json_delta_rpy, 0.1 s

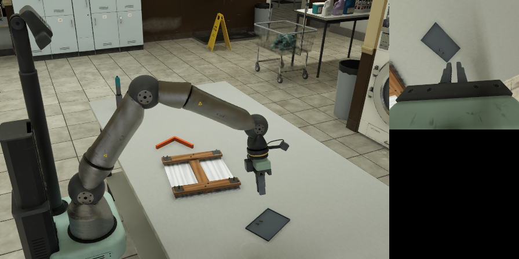R 574 -204 173, 5 -21 -98, -27 -95 19, 12. Base. Camera -37 -1059 919, 35 82 -45, 92 -39 0

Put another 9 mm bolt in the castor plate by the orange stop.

{"arm": {"position": {"x": -0.6, "y": 5.7, "z": -2.2}, "rotation": {"roll": 2.8, "pitch": 1.0, "yaw": -0.5}}}
